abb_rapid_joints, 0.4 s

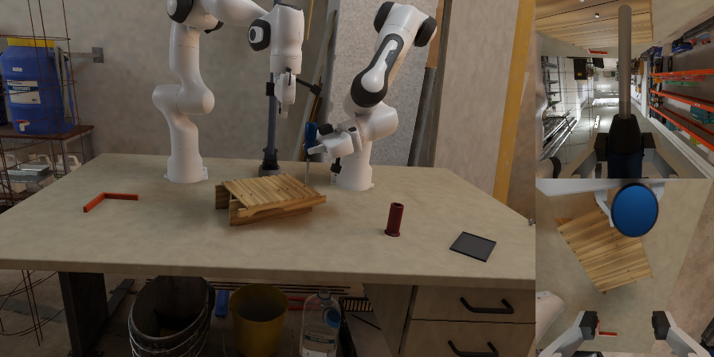R joints -17 -6 60 118 6 66 -54, 439 19 361, 0 0 -100, 100 8 0, 53. L joints 82 -21 -63 155 95 41 -147, 440 107 252, 16 -93 -34, 98 18 0, 30. Camera 1473 -36 515, -94 2 -33, 0 100 5
T_ROB_R: MoveAbsJ [-16.8,-6.3,59.9,117.7,6.0,65.7,-53.8], vmax, fine, tool0;
T_ROB_R: g_MoveTo 53.2;
T_ROB_L: MoveAbsJ [82.1,-21.5,-63.1,154.7,95.0,40.8,-146.5], vmax, fine, tool0;
T_ROB_L: g_MoveTo 30.2;

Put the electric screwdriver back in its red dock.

T_ROB_R: MoveAbsJ [-15.3,-20.1,48.0,132.2,17.1,62.6,-64.1], vmax, fine, tool0;
T_ROB_R: g_MoveTo 48.2;
T_ROB_L: MoveAbsJ [74.0,-28.2,-61.2,158.5,98.9,33.8,-150.4], vmax, fine, tool0;
T_ROB_L: g_MoveTo 0.4;
